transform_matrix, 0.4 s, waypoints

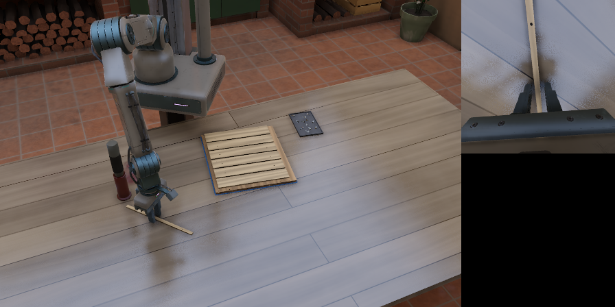R 536 149 18, 0 0 -100, 97 -24 0, 22. Base. Camera 1377 596 1097, -73 -17 -66, -23 97 0
matrix: 0.241 0.971 0.000 0.536 0.971 -0.241 0.001 0.149 0.001 0.000 -1.000 0.018; gripper: 0.022
base: 0.000 0.000 0.000

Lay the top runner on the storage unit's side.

matrix: 0.240 0.971 0.001 0.535 0.971 -0.240 0.002 0.151 0.002 0.000 -1.000 0.015
